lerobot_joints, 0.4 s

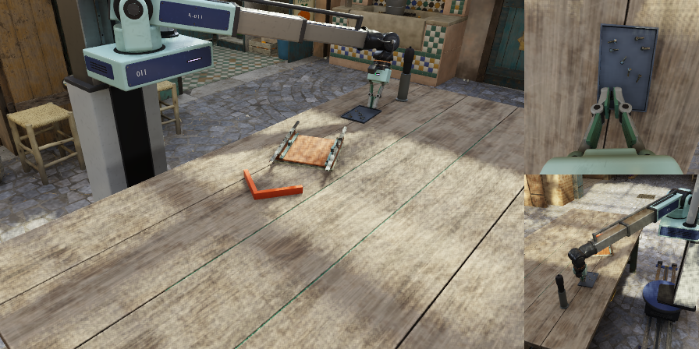R joints -57 80 215 215 -14 -94 -43, 538 658 34, 7 -33 -94, -98 -20 0, 6. Torso joints 680. Base. Camera 1292 -750 610, -60 63 -50, 73 68 0
{"j1.pos": -57.3, "j2.pos": 79.5, "j3.pos": 214.7, "j4.pos": 214.7, "j5.pos": -14.2, "j6.pos": -93.8, "j7.pos": -43.1, "grip.pos": 7, "t1.pos": 680.0, "forward.pos": 0.0, "left.pos": 0.0, "turn_left.pos": 0.0}

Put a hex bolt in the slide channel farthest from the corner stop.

{"j1.pos": -58.3, "j2.pos": 79.3, "j3.pos": 203.1, "j4.pos": 203.1, "j5.pos": -18.1, "j6.pos": -88.4, "j7.pos": -61.8, "grip.pos": 6, "t1.pos": 680.0, "forward.pos": 0.0, "left.pos": -0.1, "turn_left.pos": 0.0}
